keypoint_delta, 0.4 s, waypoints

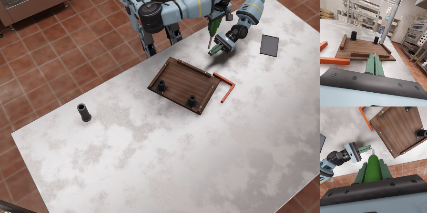R 257 927 938, -2 100 3, -82 0 -57, 33. L 280 1119 944, -77 9 -63, -64 -7 77, 2. Base. Camera 1961, 1 88 48, 100 -1 0

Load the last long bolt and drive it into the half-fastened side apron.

R504510497471500481525499519 L491502492494494509486491515
